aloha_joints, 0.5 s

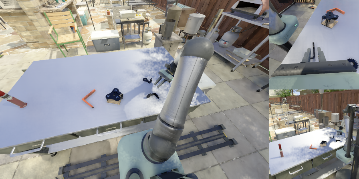R joints 36 37 0 98 26 92 24, 421 -147 116, -27 75 -61, 94 34 -1, 23. Torso joints 406. Base. Head -13 52. Camera 6 133 651, 60 -14 -78, -23 -97 0
[0.624, 0.643, 0.006, 1.708, 0.462, 1.604, 0.423, 0.21, 0.406, 0.000, 0.000, 0.000, -0.234, 0.902]

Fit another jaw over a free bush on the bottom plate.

[0.625, 0.731, 0.003, 1.722, 0.461, 1.514, 0.375, 0.21, 0.406, 0.000, 0.000, 0.000, -0.233, 0.902]
